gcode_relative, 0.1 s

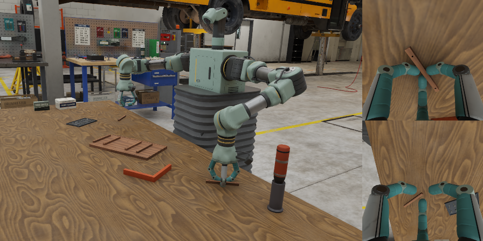R 409 -303 110, 0 0 -100, 91 -42 0, 28, tips 0 -22 132, 19 11 132, -19 11 132. L 396 526 0, 0 0 -100, 65 76 0, 14, tips 0 17 133, 13 -8 133, -11 -7 133. Base. Camera 1083 1269 502, -54 -80 -27, -84 55 4

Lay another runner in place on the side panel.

T1 G91 G1 X0.0 Y0.0 Z0.0 A0.0 B0.0 C0.0 S28.0
T2 G91 G1 X0.0 Y0.0 Z0.0 A0.0 B0.0 C0.0 S12.0
T2 M100 (thumb) 0.0 -1.5 -0.7
T2 M100 (index) -1.4 1.0 -1.0
T2 M100 (middle) -2.8 -1.2 -1.0
